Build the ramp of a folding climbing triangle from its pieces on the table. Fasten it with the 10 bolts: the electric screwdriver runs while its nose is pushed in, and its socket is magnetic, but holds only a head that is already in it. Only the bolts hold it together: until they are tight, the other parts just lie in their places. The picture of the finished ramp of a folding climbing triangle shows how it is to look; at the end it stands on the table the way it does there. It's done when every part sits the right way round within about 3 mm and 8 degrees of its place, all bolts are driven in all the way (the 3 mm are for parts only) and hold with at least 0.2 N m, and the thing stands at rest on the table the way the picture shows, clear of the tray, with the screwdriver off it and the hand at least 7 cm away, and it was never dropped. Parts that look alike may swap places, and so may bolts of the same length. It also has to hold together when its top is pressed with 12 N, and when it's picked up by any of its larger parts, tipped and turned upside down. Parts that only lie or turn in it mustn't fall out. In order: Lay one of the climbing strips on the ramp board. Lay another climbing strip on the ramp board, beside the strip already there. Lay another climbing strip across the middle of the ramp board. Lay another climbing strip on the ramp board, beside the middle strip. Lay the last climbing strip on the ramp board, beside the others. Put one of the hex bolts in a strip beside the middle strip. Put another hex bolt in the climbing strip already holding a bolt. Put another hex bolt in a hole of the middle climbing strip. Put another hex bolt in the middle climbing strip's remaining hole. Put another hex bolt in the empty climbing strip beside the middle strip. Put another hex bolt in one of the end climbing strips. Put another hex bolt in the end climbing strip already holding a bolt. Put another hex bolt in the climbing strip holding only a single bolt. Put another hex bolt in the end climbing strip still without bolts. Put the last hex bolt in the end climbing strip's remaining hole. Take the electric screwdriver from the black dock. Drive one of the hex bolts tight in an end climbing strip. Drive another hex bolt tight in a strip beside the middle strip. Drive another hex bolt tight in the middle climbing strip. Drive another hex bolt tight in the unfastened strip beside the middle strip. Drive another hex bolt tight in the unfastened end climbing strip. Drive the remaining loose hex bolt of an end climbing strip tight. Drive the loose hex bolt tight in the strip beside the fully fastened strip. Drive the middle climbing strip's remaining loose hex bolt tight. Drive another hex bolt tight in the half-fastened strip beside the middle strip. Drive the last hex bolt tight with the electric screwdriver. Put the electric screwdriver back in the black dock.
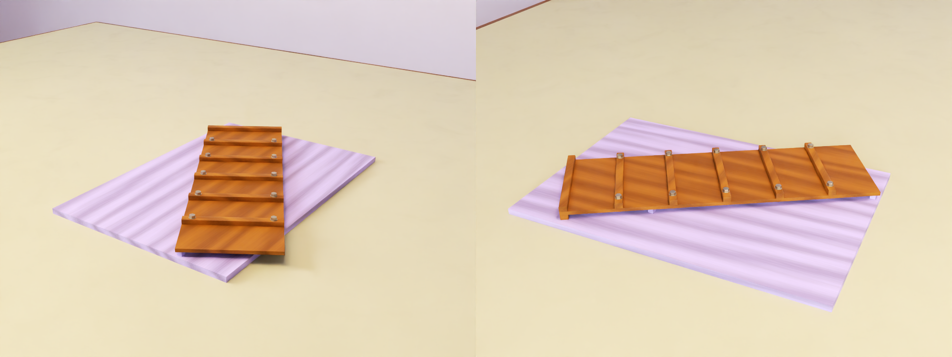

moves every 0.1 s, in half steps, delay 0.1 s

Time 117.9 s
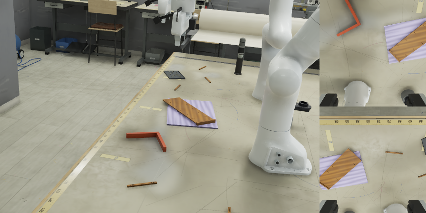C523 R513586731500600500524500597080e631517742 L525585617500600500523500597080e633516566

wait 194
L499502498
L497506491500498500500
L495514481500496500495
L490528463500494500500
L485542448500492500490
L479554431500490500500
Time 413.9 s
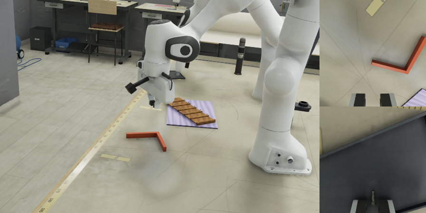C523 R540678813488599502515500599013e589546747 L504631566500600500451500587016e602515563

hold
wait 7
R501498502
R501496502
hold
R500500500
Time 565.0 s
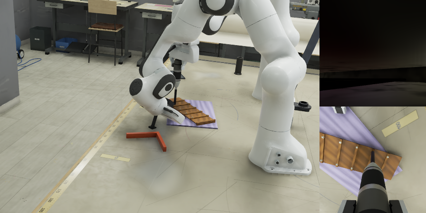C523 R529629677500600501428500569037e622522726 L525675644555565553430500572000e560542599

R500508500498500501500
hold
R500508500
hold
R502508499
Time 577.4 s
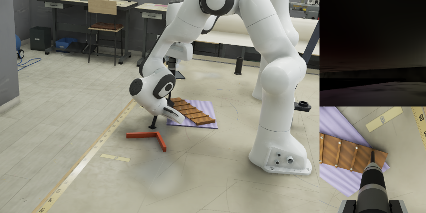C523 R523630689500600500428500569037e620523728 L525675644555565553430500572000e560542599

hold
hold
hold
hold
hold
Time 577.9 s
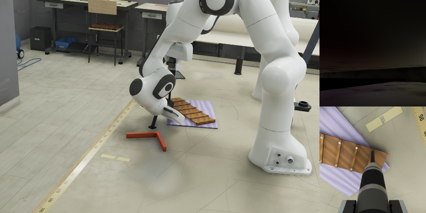C523 R523630689500600500428500569037e620523728 L525675644555565553430500572000e560542599

hold
hold
hold
hold
hold
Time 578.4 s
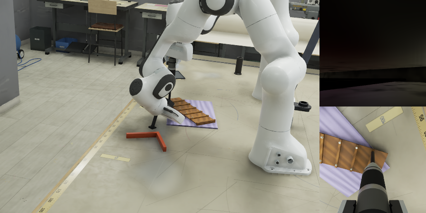C523 R523630689500600500428500569037e620523728 L525675644555565553430500572000e560542599

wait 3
R500502500
R500496500
R500484500
R503468501
R501450504
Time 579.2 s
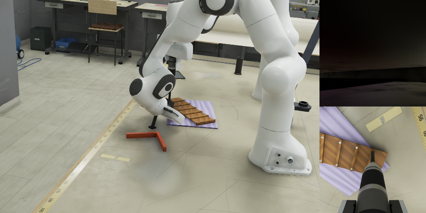C523 R523627689500600500428500569037e622522729 L525675644555565553430500572000e560542599

R500446506
R501452521500504500500 L504506500
R503458537500508500500 L504496500500500500514
R509468565500514500500 L501482497500500500507
R515478586500518500500 L493468492500500500517
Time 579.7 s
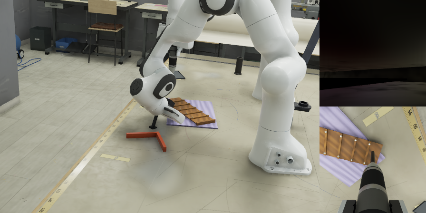C523 R524616697500600500432500573037e629518734 L525674644555565553430500572013e561540599

R523484600500520500500 L485458482
R529488600499520498500 L479452474500500500530
R532488603500520500500 L473440467
R535490604500520500500 L471434462500500500521
R538490603500522500500 L471434464
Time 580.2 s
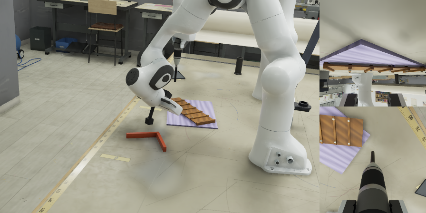C523 R532613724499600499446500584037e641515742 L519660636554565553430500572046e566533592

R542492602501522497500e549494535 L476442470502500499504
R546490600502520499500 L482458479
R546488596500520500500 L489474487
R548488595500520500500 L496488495
R550492594501520497500 L497494499
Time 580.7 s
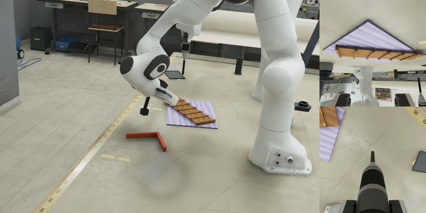C523 R544611750499600500463500593037e655514750 L515650631554565554430500572050e569529588

R555490595501520497500
R556488592500520500500
R560486593500522500500
R563488589502520499500
R565488589502520499500
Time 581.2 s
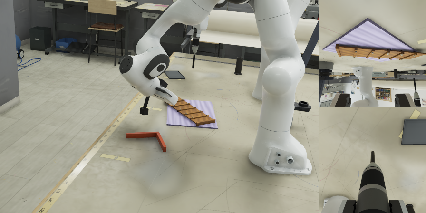C523 R560609774500600500481500598037e670516753 L515650631555564554430500572050e569529588

R570488585500520500500
R572488584500520500500
R571488580502520499500e548516493
R572490578501520497500
R574488579499518498500
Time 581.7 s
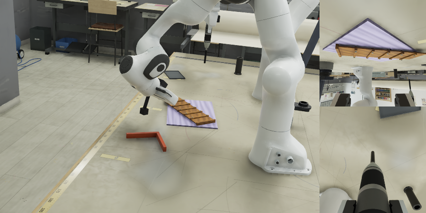C523 R578606796500600500500500600037e684520751 L515650631555564554430500572050e569529588

R576486578500518500500
R578486578502518499500
R579486575502520499500
R580488577502518499500
R582488576502518499500
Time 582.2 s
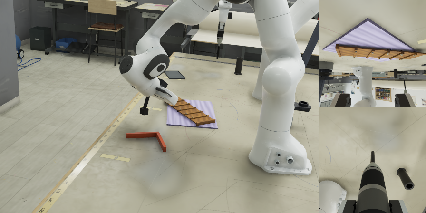C523 R599604816499600500516500599037e692523745 L515650631555564554430500572050e569529588

R585488573499518498500
R585488568501518497500e512506487
R587490566502518499500
R584490565502518499500
R583488563500516500500
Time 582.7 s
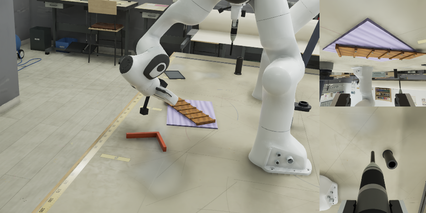C523 R622602834499600500532500595037e695525742 L515650631555564554430500572050e569529588

R571492553501512497500
R558498540502510499500
R535512525502508499500
R518524515
R504524505
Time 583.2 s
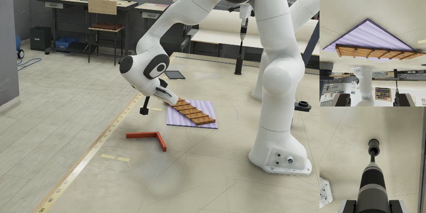C523 R635604843500600500540500592037e693524742 L515650631555564554430500572050e569529588

R503516501
R500506500
hold
hold
hold
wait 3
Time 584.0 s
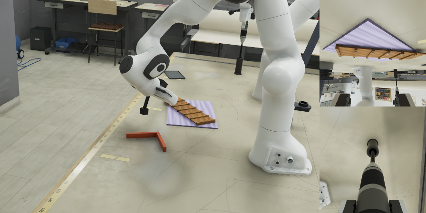C523 R635607843500600500540500592037e692523742 L515650631555564554430500572050e569529588

R500498500
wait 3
R500500500
R500508500
R502520499
R501534502
R501548502
R499560503e482492526
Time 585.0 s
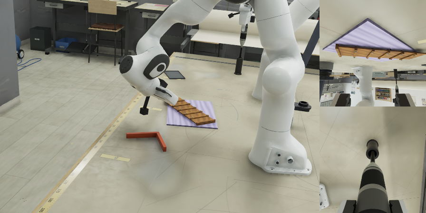C523 R635614843500600500540500592037e690522745 L515650631555564554430500572050e569529588

R500564500
R501560497
R501550497
R501540497
R500528500
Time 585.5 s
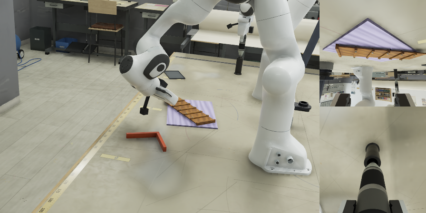C523 R635629843500600500540500592037e684520751 L515650631555564554430500572050e569529588

R500518500
R502510499
R500506500
hold
R500502500
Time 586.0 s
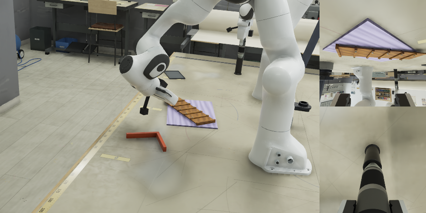C523 R635632843500600500540500592037e681519753 L515650631555564554430500572050e569529588

R500500500
R498502501
hold
hold
hold
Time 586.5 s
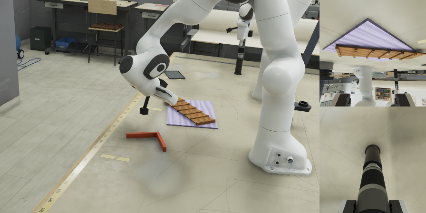C523 R635633843500600500540500592037e681519754 L515650631555564554430500572050e569529588

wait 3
R500502500500500500521
hold
hold
R500500500
R500494500
R500484500
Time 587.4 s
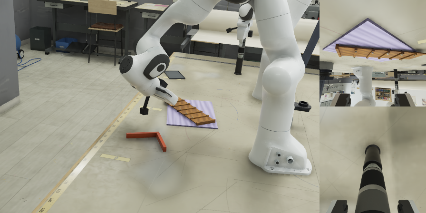C523 R635633843500600500540500592058e681519754 L515650631555564554430500572050e569529588

R500466500
R499444498
R501426497
R500420500
R500430500
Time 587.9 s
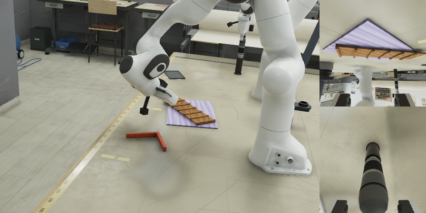C523 R635620843500600500540500592058e689522746 L515650631555564554430500571050e569529588

R500450500e520510486
R500472500
hold
hold
R498500501
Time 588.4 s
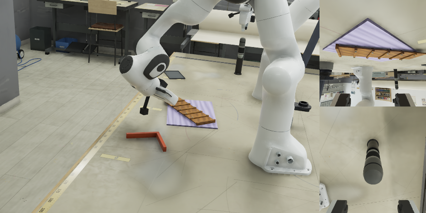C523 R635611843500600500540500592058e692523744 L515650631555564554430500572050e569529588

hold
hold
hold
hold
hold
